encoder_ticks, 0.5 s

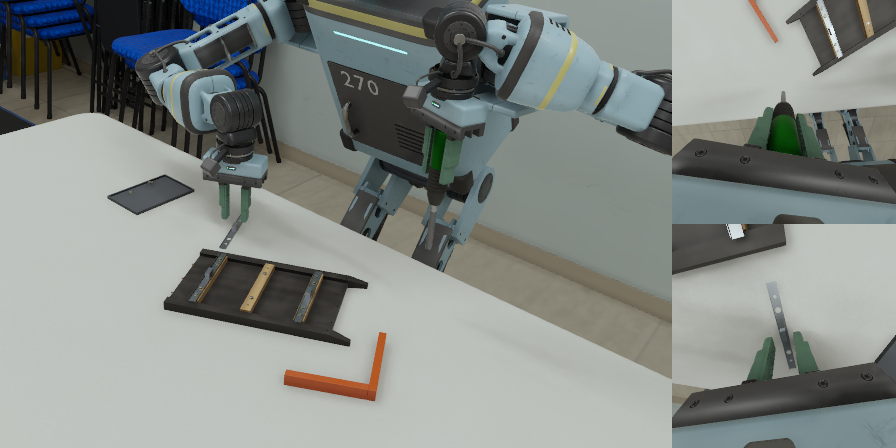R joints 90 29 -77 113 -114 98 -129, 422 -95 796, 0 0 -100, 47 -88 0, 27. L joints 125 67 -75 127 105 -105 43, 387 300 1021, 0 0 -100, -33 -94 0, 31. Torso joints 384. Base. Camera 1243 747 1461, -70 -51 -50, -62 78 8
3069,2382,1175,3338,752,3162,583,27,3473,2808,1195,3488,3244,849,2537,31,384,0,0,2048

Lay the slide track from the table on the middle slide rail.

3054,2381,1160,3322,730,3141,573,27,3474,2808,1196,3488,3245,848,2537,0,384,0,0,2048
